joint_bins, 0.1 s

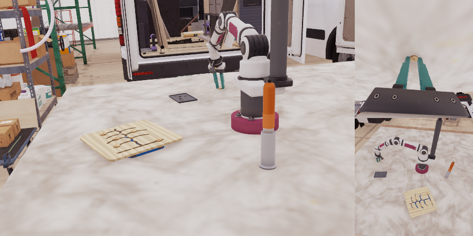R joints 89 69 54 -31 47 36, -42 -617 15, -21 -31 -93, 83 -56 0, 21. Camera 439 1155 443, -13 -94 -31, -99 15 -6

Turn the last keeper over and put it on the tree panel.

128 126 129 131 132 125 52
